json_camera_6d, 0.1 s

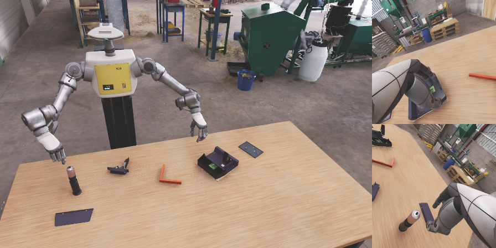R -620 173 1199, -3 82 58, 78 38 -49, 24, tips 14 22 134, 16 79 136, 7 47 80, -11 44 71. L 58 80 1483, -18 87 46, -64 -46 62, 42, tips 14 -21 134, 24 -81 136, 6 -76 134, -11 -79 131. Base. Camera 1892, 4 -81 -58
{"right": {"position": [-0.620, 0.173, 1.199], "rotation": [0.623, -0.434, 0.651, 0.782, 0.382, -0.493], "gripper": 0.024, "thumb": [0.014, 0.022, 0.134], "index": [0.016, 0.079, 0.136], "middle": [0.007, 0.047, 0.080], "ring": [-0.011, 0.044, 0.071]}, "left": {"position": [0.058, 0.080, 1.483], "rotation": [-0.749, 0.177, -0.639, -0.637, -0.458, 0.620], "gripper": 0.042, "thumb": [0.014, -0.021, 0.134], "index": [0.024, -0.081, 0.136], "middle": [0.006, -0.076, 0.134], "ring": [-0.011, -0.079, 0.131]}, "base": [0.000, 0.000, 0.000]}

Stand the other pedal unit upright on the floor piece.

{"right": {"position": [-0.620, 0.173, 1.199], "rotation": [0.623, -0.434, 0.651, 0.781, 0.383, -0.493], "gripper": 0.024, "thumb": [0.014, 0.022, 0.134], "index": [0.016, 0.079, 0.136], "middle": [0.007, 0.047, 0.080], "ring": [-0.011, 0.044, 0.071]}, "left": {"position": [0.058, 0.080, 1.483], "rotation": [-0.749, 0.177, -0.639, -0.637, -0.458, 0.620], "gripper": 0.060, "thumb": [0.010, 0.003, 0.135], "index": [0.019, -0.106, 0.136], "middle": [0.006, -0.049, 0.098], "ring": [-0.012, -0.048, 0.100]}, "base": [0.000, 0.000, 0.000]}
